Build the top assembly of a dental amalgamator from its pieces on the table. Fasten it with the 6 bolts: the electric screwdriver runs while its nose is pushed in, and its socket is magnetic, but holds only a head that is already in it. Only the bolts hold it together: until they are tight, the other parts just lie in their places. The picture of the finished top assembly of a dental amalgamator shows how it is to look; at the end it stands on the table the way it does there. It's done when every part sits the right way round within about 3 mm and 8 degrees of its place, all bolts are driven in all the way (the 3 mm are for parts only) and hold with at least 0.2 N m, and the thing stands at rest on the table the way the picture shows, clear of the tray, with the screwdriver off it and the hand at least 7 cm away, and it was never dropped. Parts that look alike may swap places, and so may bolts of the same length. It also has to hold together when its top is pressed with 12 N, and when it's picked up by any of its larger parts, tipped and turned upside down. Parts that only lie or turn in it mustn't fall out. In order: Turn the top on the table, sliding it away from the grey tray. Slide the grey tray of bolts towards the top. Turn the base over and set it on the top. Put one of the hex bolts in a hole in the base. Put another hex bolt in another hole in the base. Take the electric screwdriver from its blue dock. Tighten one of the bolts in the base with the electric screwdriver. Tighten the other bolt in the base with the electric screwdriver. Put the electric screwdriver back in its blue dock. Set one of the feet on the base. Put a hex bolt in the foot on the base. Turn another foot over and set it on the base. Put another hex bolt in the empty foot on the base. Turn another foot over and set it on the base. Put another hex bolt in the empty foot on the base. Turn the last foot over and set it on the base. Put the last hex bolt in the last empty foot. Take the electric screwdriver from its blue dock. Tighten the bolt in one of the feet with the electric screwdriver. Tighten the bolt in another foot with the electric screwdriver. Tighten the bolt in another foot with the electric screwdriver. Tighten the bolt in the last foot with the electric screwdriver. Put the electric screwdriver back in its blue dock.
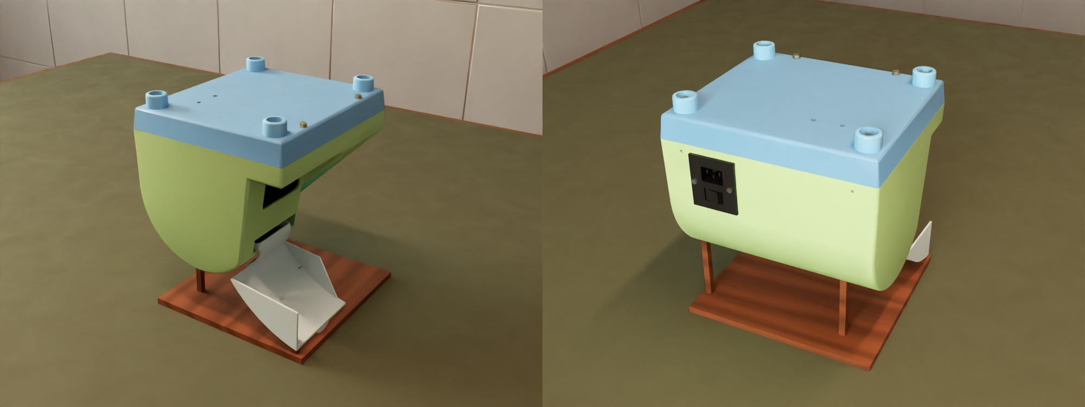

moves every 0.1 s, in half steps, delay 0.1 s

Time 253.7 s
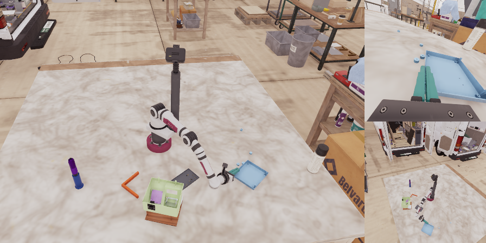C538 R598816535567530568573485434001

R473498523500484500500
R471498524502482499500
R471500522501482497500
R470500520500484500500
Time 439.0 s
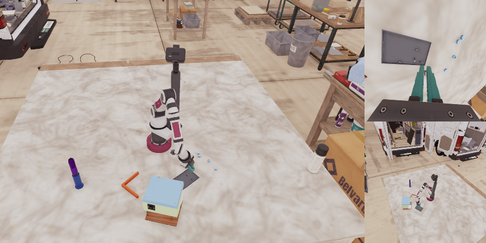C538 R526801518534591525557459571006

R502478490516530486500
R501478488517528485500
R499480487519528485500
R499480487519530485500
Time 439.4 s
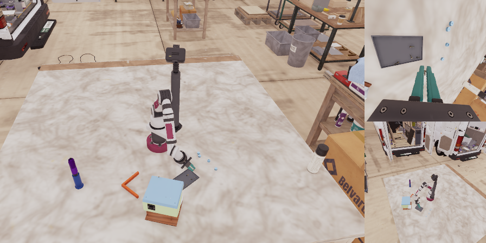C538 R527796515549583526566445551006

R499482487517530485500
R499482487517530485500
R499480487517528485500
R499478487518528487500
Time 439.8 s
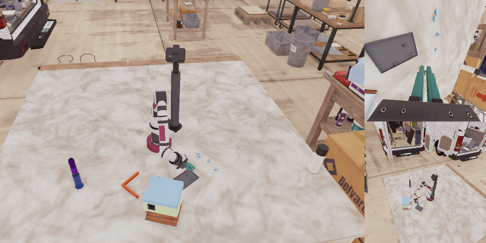C538 R526792512564573524568432528006

R500478485518530487500
R499478483517530485500
R496478482517530485500
R495478480519530485500
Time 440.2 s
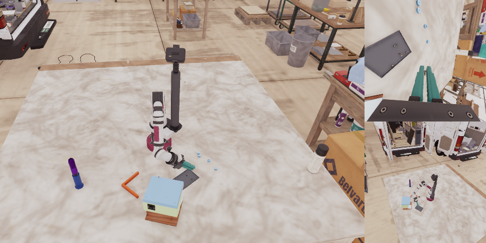C538 R526787509575563518564423503006

R497478479517528485500
R499478478517528485500
R497480479517530485500
R494480478517530485500
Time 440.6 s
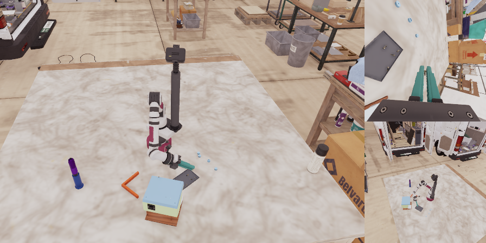C538 R526782505585553508553418479006

R494480477517530485500
R494480477518528483500
R493480479518528483500
R491480480518528483500
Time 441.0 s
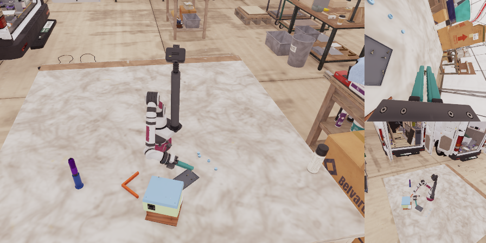C538 R524778500590543495537417458006

R490478478518528483500
R490480478518528483500
R488480479517528484500
R488480479518528481500
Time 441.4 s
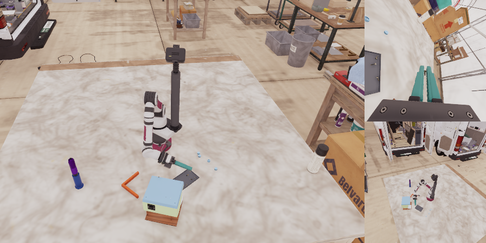C538 R522773495593533481515421440006

R488482479518528481500
R486484478518528483500
R486482478518528483500
R487482477516528482500
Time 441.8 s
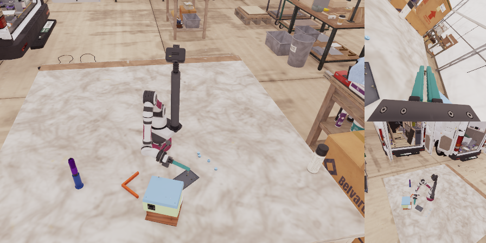C538 R519769490591524465492430429006

R487484475516528482500
R484484474518528483500
R484482474518528483500
R483484477517528484500
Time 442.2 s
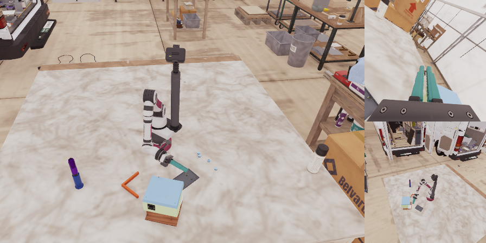C538 R516765485584518450468442425006

R483486477517528484500
R483486477518528481500
R482486480518528481500
R482488480518528481500
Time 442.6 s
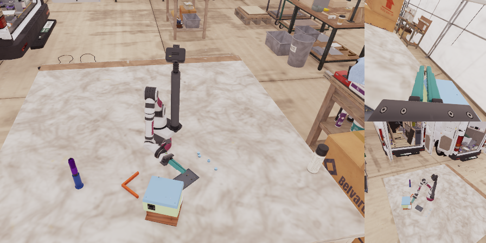C538 R512762480575515435446458427006

R480490481518526481500
R479492483518526481500
R480494485518528481500
R481498487516526482500
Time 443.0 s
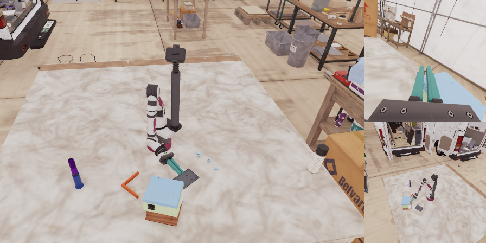C538 R508760476563515424427477436006

R482502489514522483500
R483504492512520483500
R487508495511516486500
R490514498507512490500
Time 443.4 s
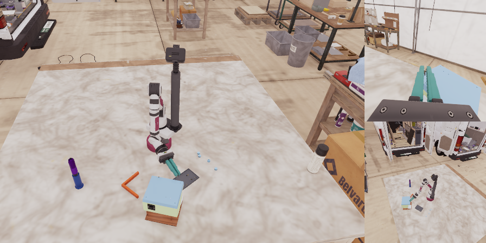C538 R504760473551516415415494448006

R495518498504508494500
R497514499
hold
hold
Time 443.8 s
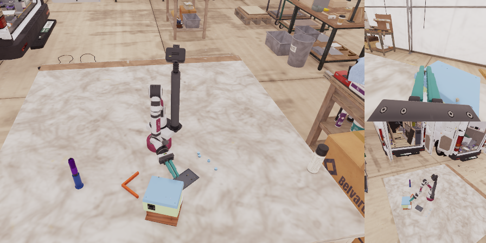C538 R503763473546517413412500453006

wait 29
R500502500
R498506501
R497512499
R500514500
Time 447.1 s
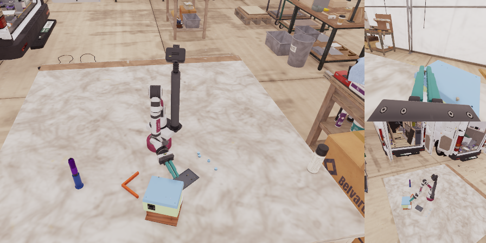C538 R502764473546517413412500453006

R500510500
R500506500
R502504499
R502504499
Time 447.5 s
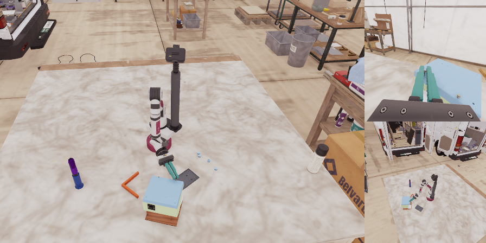C538 R502766473546517413412500453006

R500504500
hold
hold
hold
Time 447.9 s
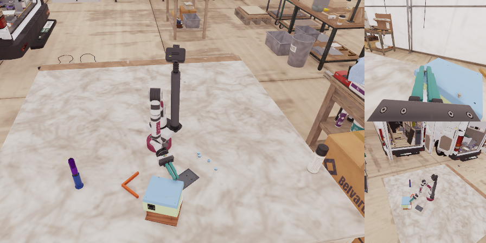C538 R502767473546517413412500453006

hold
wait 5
R500502500
R500506500
R500506500
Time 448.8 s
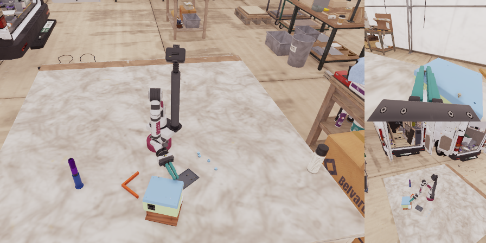C538 R502767473546517413412500453006

R500506500
hold
hold
hold
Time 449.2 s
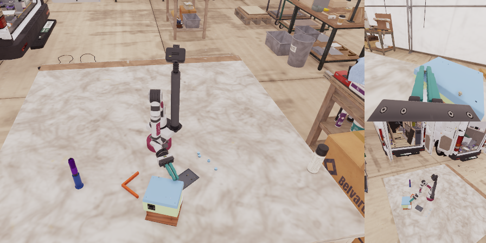C538 R502768473546517413412500453006

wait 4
R500500500500500500515
R500500500500500500507
hold
hold
